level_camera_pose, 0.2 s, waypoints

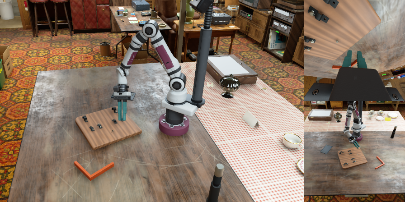R -130 828 1165, 2 84 -55, 93 -22 -30, 13. Camera 932, 2 52 85, 100 -3 0
R467707541502584445593478470013

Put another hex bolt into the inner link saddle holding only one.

R468706540494574433594482471013
